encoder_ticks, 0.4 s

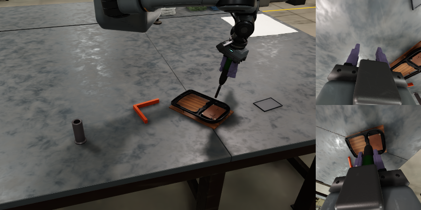R joints 98 9 -111 99 -62 16 124, 391 29 216, -18 13 -97, 81 -54 -22, 31. L joints 84 47 -115 103 -62 -10 139, 432 269 91, 1 0 -100, -9 -100 0, 50. Torso joints 471. Base. Camera 369 -1069 758, -20 80 -56, 97 24 0
3166,2154,789,3174,1343,2228,3458,31,3002,2586,739,3215,1346,1931,3624,50,471,0,0,2048

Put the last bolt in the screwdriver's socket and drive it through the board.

3218,2110,815,3286,1260,2125,3661,0,3002,2585,739,3215,1345,1932,3625,50,471,0,0,2048
